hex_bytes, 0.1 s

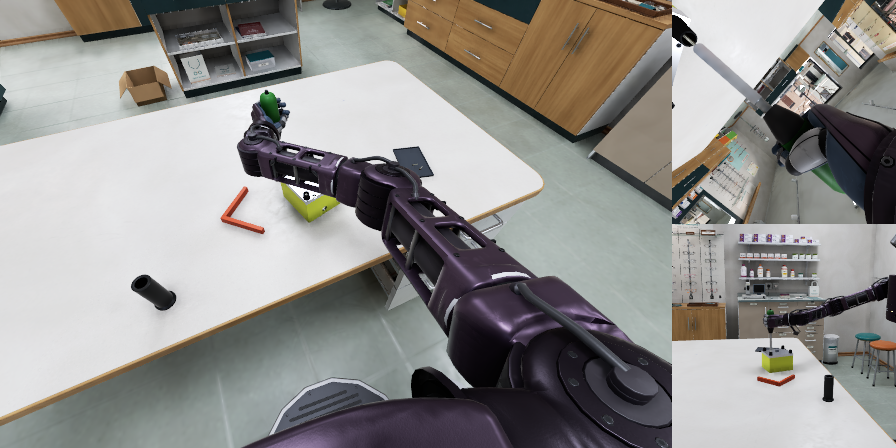R -125 382 605, 58 9 81, -82 10 57, 0, tips 12 38 99, 17 36 103, 5 27 99, -10 38 102, -24 41 90. Base. Head -18 54. Camera 1396, 0 81 59, 100 0 0

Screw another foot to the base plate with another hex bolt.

8068017FF800800800FFF800800800800800800800800800800800800800800800800800800800800
